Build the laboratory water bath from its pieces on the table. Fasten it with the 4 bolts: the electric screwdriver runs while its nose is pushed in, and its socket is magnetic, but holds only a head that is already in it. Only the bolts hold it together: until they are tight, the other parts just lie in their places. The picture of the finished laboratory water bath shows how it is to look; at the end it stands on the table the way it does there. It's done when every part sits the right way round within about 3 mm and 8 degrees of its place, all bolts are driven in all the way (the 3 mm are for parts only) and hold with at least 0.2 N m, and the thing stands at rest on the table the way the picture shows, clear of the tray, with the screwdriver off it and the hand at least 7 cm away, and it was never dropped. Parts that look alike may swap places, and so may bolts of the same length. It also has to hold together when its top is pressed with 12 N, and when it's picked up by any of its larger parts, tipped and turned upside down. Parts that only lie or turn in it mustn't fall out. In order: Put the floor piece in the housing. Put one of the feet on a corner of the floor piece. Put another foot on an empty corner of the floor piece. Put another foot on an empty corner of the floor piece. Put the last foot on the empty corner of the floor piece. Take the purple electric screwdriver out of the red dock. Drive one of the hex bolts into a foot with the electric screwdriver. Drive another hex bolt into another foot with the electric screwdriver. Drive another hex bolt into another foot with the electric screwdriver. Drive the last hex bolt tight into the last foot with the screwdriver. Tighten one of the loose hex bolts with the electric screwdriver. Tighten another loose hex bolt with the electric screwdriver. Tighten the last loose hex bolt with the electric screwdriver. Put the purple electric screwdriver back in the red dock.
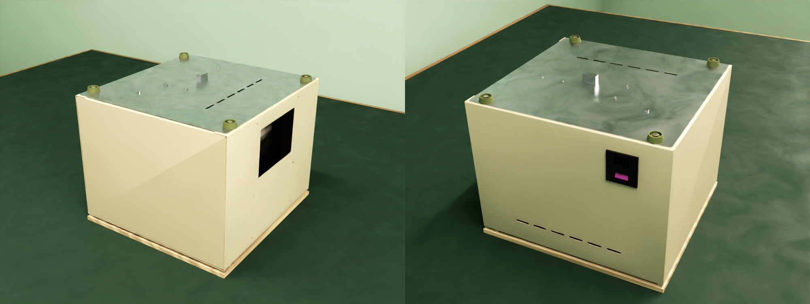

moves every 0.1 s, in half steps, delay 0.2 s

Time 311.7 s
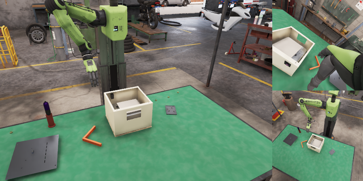C530 R430639524500600500541500409096t515488623i521606624m504606625r487607622e383528542

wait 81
Ri499500500m500495500r500499500
Ri497500500m500471496r500482501
Ri495500500m501447477r501452490
Rm502448460r502438461
Ri497500500m502470456r502458450
Rr502484462
Rm500499489r501498481
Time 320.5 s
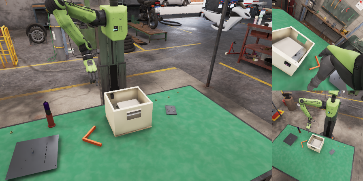C530 R430639524500600500541500409076t515488623i517604624m505553603r488556609e383528542

Rm500500497r500500492
hold
hold
hold
hold
